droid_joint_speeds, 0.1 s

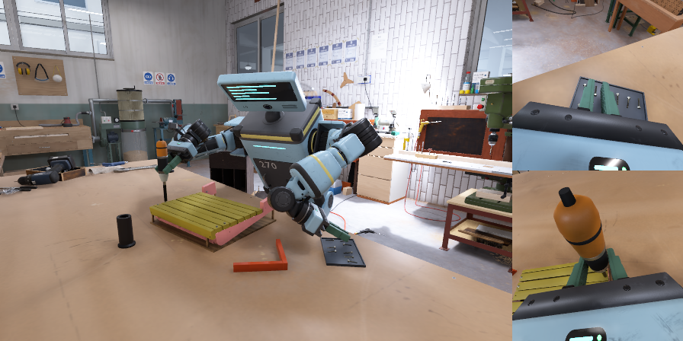R joints 112 27 -61 108 -150 93 62, 657 -116 943, 83 0 -56, 0 -100 0, 35. L joints 143 39 -136 87 -90 115 162, 482 460 795, -48 72 -50, 84 55 0, 13. Torso joints 259. Base. Camera 1240 719 1153, -78 -59 -22, -60 80 0

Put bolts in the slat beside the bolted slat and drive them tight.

[-0.01, 0.00, 0.00, -0.01, -0.01, -0.02, 0.00, 1.00, 0.00, 0.00, 0.00, -0.01, 0.00, 0.00, 0.00, 0.88, 0.000, 0.000, 0.000, 0.00]
